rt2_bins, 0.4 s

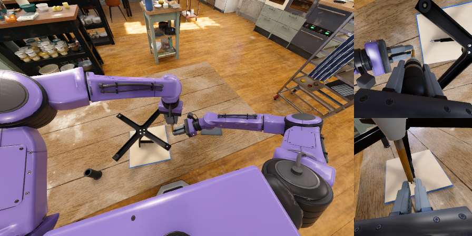R 429 -93 128, 16 88 -45, 98 -18 0, 13. L 430 -79 263, 1 0 -100, 43 90 0, 34. Base. Camera 119 -19 747, 54 -15 -83, -27 -96 0

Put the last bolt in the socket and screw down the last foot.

0 128 128 128 128 128 128 220 128 127 167 128 128 128 255 128 128 128
